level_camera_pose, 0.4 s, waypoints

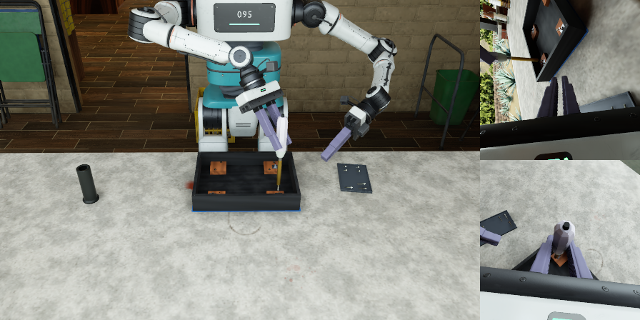R 116 584 959, 43 76 -48, -74 0 -68, 28. L 271 700 1072, -67 54 -50, 22 80 56, 9. Base. Camera 781, 0 56 83, 100 0 0
R529646490543576452426500432028 L568675518433554450522580556009 B500500500

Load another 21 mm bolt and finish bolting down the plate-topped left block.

R529646490543576452426500432000 L571676517438563454549577541009
